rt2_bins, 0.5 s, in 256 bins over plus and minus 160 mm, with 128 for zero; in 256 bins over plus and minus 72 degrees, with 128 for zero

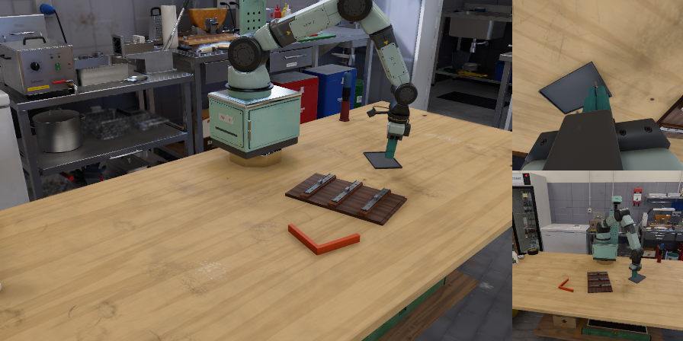R 370 284 50, -10 -1 -99, 57 -82 -5, 5. Camera 1220 -1065 647, -69 60 -40, 66 75 0

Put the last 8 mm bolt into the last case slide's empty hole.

0 151 75 143 141 151 82 243
